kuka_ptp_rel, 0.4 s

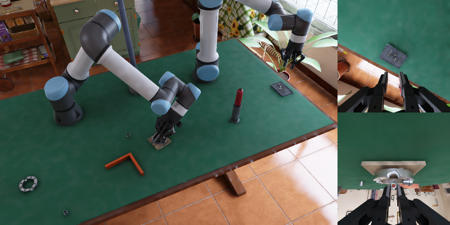R joints 49 38 91 93 130 -41, 430 -31 805, 18 -76 -62, 97 23 0, 12. L joints -66 -2 118 116 90 -125, 362 766 938, 0 0 -100, -86 -50 0, 26. Camera 1264 -281 1825, -66 25 -71, 38 92 -4

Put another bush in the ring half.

R: PTP_REL {A1 0.11, A2 0.20, A3 -0.23, A4 -0.10, A5 -0.06, A6 0.12}
R: GRIP(7.0)
